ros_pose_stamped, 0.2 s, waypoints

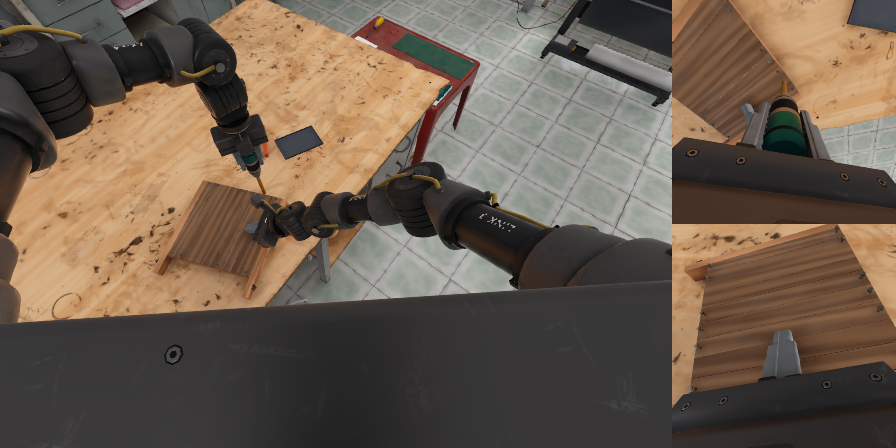R 475 219 47, 25 74 -63, 95 -32 0, 0. L 586 181 205, -1 -1 -100, 34 -94 0, 35. Base. Camera 110 -5 796, 44 -3 -90, -6 -100 0
right_pose: {position: {x: 0.4752, y: 0.2186, z: 0.0475}, orientation: {x: -0.732, y: -0.527, z: -0.350, w: 0.253}}
right_gripper: {position: 0.0000}
left_pose: {position: {x: 0.5855, y: 0.1807, z: 0.2049}, orientation: {x: 0.985, y: 0.174, z: -0.004, w: 0.002}}
left_gripper: {position: 0.0352}
base: {forward: 0.0000, left: 0.0000, turn_left: 0.000}

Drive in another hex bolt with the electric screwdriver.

right_pose: {position: {x: 0.4750, y: 0.2177, z: 0.0396}, orientation: {x: -0.735, y: -0.529, z: -0.343, w: 0.249}}
left_pose: {position: {x: 0.5918, y: 0.2000, z: 0.2118}, orientation: {x: 0.985, y: 0.172, z: 0.001, w: 0.000}}
left_gripper: {position: 0.0199}
base: {forward: 0.0000, left: 0.0000, turn_left: -0.001}
